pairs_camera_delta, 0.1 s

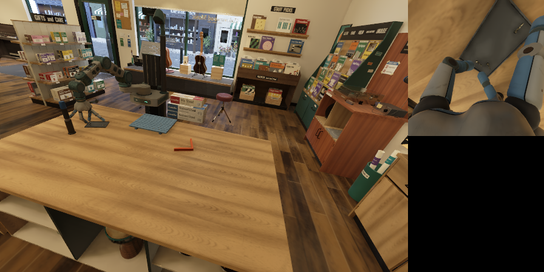R -896 -122 1309, -10 82 56, -1 57 -82, 18, tips 0 -18 157, 124 0 139, 0 19 158, -124 0 138. Base. Camera 695, 10 -85 -51

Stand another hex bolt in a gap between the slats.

position x=+8 y=+9 z=+6 rotation rx=+1.6 ry=+0.7 rz=+0.3 grip=+1 thumb thumb_x=+0 thumb_y=+0 thumb_z=+0 index index_x=+0 index_y=+0 index_z=+0 middle middle_x=+0 middle_y=+0 middle_z=+0 ring ring_x=+0 ring_y=+0 ring_z=-1
